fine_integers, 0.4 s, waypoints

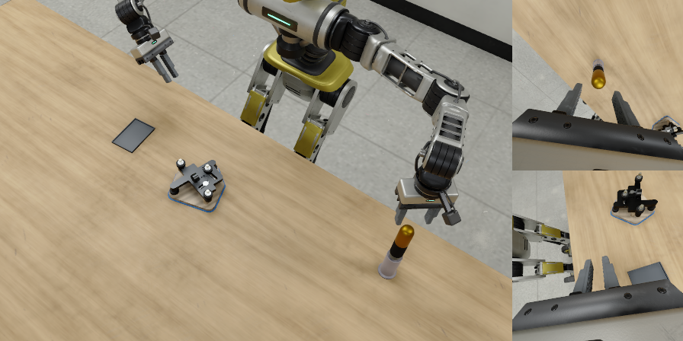R 350 -204 175, 1 62 -78, 100 -1 1, 18. L 409 581 256, 0 1 -100, 64 -77 0, 56. Base. Camera 1108 647 1228, -49 -34 -80, -60 80 2
35036,-20420,17491,-18388,-18319,-6483,1784,40905,58065,25646,-29461,-10735,-41,5576,0,0,0

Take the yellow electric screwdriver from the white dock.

35013,-20423,17491,-18365,-18302,-6545,1784,41210,58119,19481,-29461,-10735,-38,4676,-4,-9,-5
